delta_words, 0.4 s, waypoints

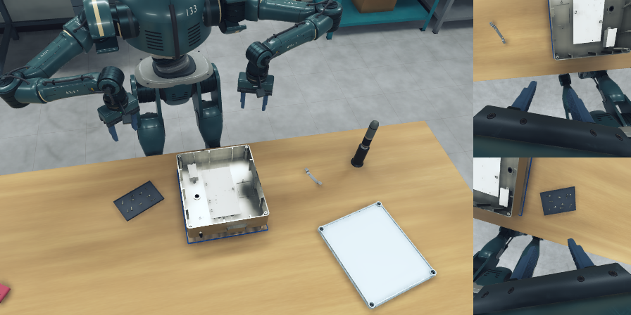R -310 956 841, 0 100 0, -73 0 -68, 60. L 98 955 974, 0 100 0, -99 0 12, 60. Base. Camera 1978, 3 79 62, 100 -4 0

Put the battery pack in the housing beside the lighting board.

R right 0 tipaway 0 L right 0 B485434541
